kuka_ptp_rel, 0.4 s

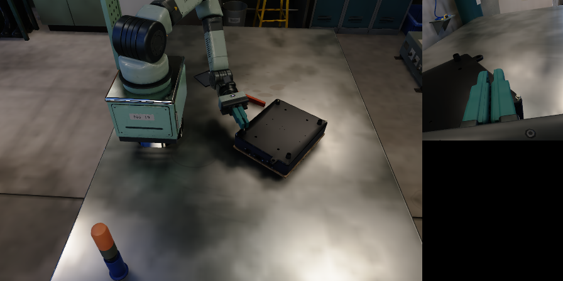R joints -70 81 -29 127 -57 43 6, 313 -58 101, 39 -91 -15, -92 -39 -2, 6. Camera 266 -872 831, -5 70 -71, 100 7 -1

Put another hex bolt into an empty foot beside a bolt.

PTP_REL {A1 0.23, A2 0.11, A3 0.40, A4 -0.25, A5 -0.07, A6 0.35, A7 0.23}
GRIP(5.2)
